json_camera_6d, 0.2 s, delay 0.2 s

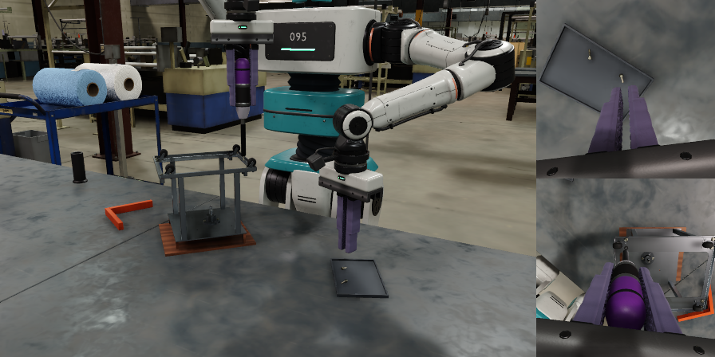R -56 -172 1002, 0 96 29, -99 4 -14, 32. L 165 137 948, 2 94 33, -62 -24 75, 9. Base. Camera 459, 0 -96 -29
{"right": {"position": [-0.056, -0.172, 1.002], "rotation": [0.148, 0.283, -0.947, -0.989, 0.043, -0.142], "gripper": 0.032}, "left": {"position": [0.165, 0.137, 0.948], "rotation": [-0.785, 0.220, -0.579, -0.619, -0.244, 0.747], "gripper": 0.009}, "base": [0.000, 0.000, 0.000]}

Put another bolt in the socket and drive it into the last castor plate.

{"right": {"position": [-0.055, -0.163, 1.004], "rotation": [0.149, 0.283, -0.947, -0.989, 0.043, -0.142], "gripper": 0.023}, "left": {"position": [0.166, 0.159, 0.954], "rotation": [-0.767, 0.227, -0.600, -0.641, -0.222, 0.735], "gripper": 0.009}, "base": [0.000, 0.000, 0.000]}
